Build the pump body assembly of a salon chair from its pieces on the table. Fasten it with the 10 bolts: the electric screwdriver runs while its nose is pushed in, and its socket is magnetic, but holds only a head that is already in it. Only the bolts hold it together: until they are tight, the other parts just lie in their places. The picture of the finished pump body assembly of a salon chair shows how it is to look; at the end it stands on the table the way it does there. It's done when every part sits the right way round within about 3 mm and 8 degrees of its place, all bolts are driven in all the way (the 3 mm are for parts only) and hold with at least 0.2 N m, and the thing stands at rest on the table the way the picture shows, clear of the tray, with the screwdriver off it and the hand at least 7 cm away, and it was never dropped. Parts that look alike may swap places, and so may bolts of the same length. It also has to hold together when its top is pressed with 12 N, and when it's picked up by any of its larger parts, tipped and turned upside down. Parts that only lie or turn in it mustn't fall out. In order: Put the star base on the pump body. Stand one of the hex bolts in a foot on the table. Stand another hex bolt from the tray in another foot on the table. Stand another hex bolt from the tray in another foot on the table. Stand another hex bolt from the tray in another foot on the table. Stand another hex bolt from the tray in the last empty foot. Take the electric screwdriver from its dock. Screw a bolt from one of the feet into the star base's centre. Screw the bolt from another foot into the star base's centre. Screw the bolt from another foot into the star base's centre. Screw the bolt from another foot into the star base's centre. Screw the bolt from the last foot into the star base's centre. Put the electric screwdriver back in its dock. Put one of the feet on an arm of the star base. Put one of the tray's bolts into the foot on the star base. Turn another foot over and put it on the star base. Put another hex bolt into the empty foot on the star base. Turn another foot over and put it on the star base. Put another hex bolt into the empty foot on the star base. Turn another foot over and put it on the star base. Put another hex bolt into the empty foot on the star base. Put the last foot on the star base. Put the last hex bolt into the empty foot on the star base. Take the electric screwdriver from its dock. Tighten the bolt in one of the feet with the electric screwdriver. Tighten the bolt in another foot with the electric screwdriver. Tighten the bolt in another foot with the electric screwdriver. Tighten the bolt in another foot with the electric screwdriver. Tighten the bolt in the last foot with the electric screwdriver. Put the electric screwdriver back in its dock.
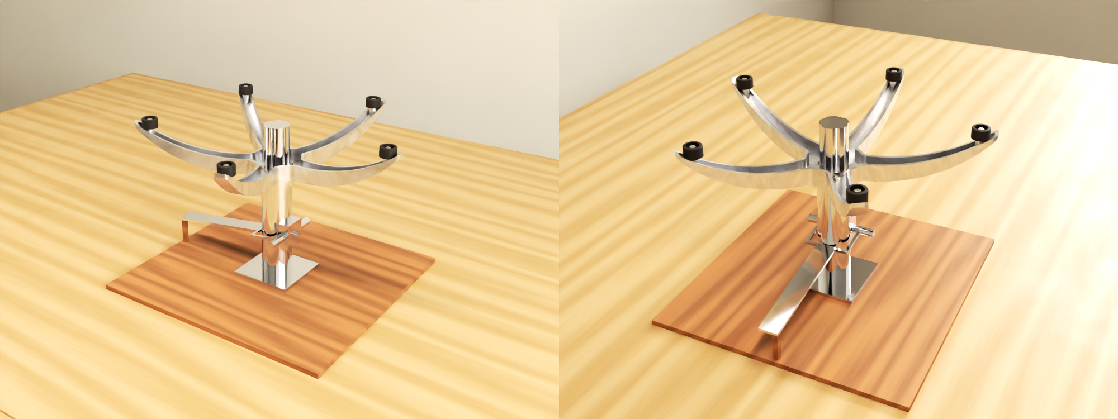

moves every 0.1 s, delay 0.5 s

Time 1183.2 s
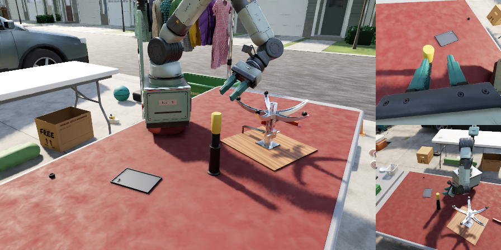C523 R530565474431561460435472570036e522468520

R447502495505514491500
R449504494504514491500
R451506494504514490500
R451507493503513490500
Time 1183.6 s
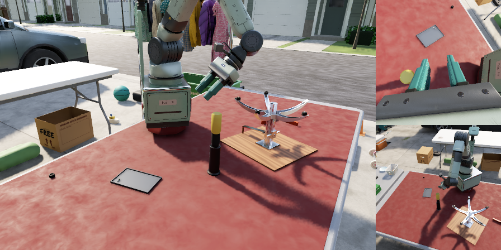C523 R509564472432571484447468579036e508461518

R450508493501513490500
R451509493500513491500
R451511492500514491500
R452513492499513491500
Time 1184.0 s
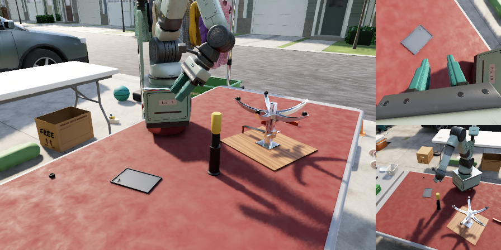C523 R487565470440580503460467586036e495458516

R451516493498513491500
R451517493497513491500
R453519492496513492500e466512485
R453521491496513492500
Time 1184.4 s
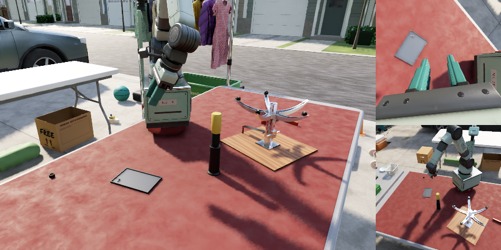C523 R466568466454588516473469591036e484458513

R457522491495512493500
R457523491495512494500
R457525491494512495500
R456527491494512495500
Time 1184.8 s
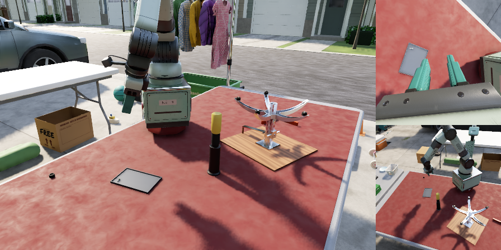C523 R447575463470593521487474596036e473461506

R456528492494512495500
R458529492494511496500
R458530492493511497500
R460531492493511498500
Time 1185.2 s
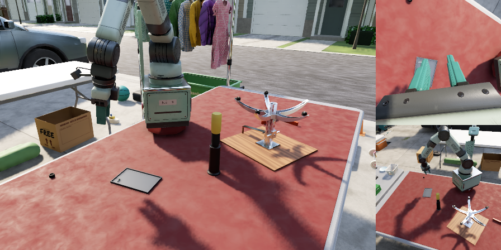C523 R428584459484597520502480598036e459468499

R461533493493511498500
R462535493494510498500
R465534494494510499500
R471533495495508499500
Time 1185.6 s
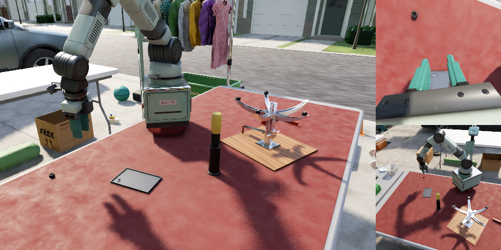C523 R409595455494599514518487597036e443478494

R476532496496506500500
R486527497497504500500
R493522499
R498516500
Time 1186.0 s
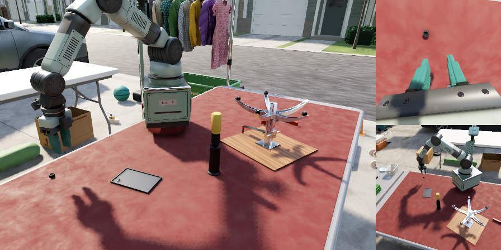C523 R393609452499600506533495594036e429491492

R500511500
hold
R500501500
hold
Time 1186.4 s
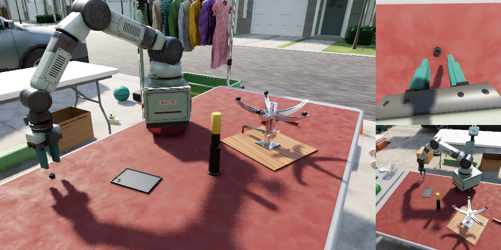C523 R383622450500600500542500591036e420503491

hold
hold
hold
hold
